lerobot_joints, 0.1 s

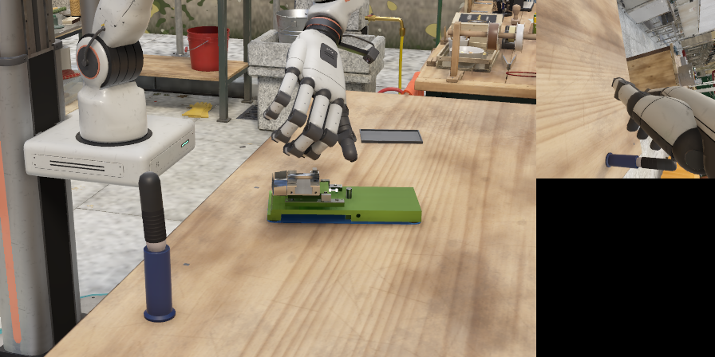R joints 22 28 82 -73 76 24, 577 -404 964, -48 -28 -83, 52 -85 -1, 0, tips 92 136 114, 33 114 149, 7 119 157, -19 111 150, -45 98 129. Torso joints 412. Base. Camera 963 -1733 1415, -28 90 -34, 95 30 0
{"j1.pos": 22.4, "j2.pos": 27.7, "j3.pos": 81.7, "j4.pos": -72.8, "j5.pos": 76.3, "j6.pos": 24.1, "grip.pos": 0, "thumb_x.pos": 91.5, "thumb_y.pos": 135.6, "thumb_z.pos": 113.6, "index_x.pos": 32.8, "index_y.pos": 114.0, "index_z.pos": 149.0, "middle_x.pos": 6.7, "middle_y.pos": 119.3, "middle_z.pos": 157.3, "ring_x.pos": -18.9, "ring_y.pos": 111.0, "ring_z.pos": 150.1, "little_x.pos": -45.4, "little_y.pos": 97.6, "little_z.pos": 129.2, "t1.pos": 411.9, "forward.pos": 0.0, "left.pos": 0.0, "turn_left.pos": 0.0}

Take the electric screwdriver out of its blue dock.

{"j1.pos": 22.3, "j2.pos": 31.8, "j3.pos": 79.2, "j4.pos": -80.7, "j5.pos": 78.4, "j6.pos": 20.6, "grip.pos": 0, "thumb_x.pos": 91.6, "thumb_y.pos": 135.6, "thumb_z.pos": 113.5, "index_x.pos": 32.9, "index_y.pos": 114.0, "index_z.pos": 148.9, "middle_x.pos": 6.7, "middle_y.pos": 119.4, "middle_z.pos": 157.3, "ring_x.pos": -18.8, "ring_y.pos": 110.9, "ring_z.pos": 150.3, "little_x.pos": -45.5, "little_y.pos": 97.6, "little_z.pos": 129.2, "t1.pos": 411.8, "forward.pos": 0.0, "left.pos": 0.0, "turn_left.pos": 0.0}
